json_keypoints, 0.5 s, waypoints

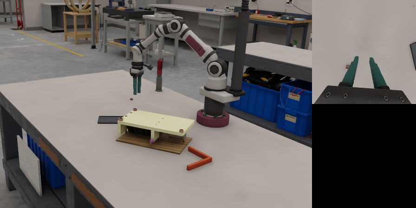R 206 -419 83, 1 2 -100, 89 46 1, 34. Camera 1306 1280 699, -56 -77 -32, -81 58 4
{"arm": {"points": [204.9, -421.5, 203.2, 181.8, -431.5, 82.9, 229.6, -406.9, 83.6]}}

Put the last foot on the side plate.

{"arm": {"points": [180.4, -514.6, 169.6, 155.5, -523.0, 49.4, 206.2, -505.1, 49.7]}}
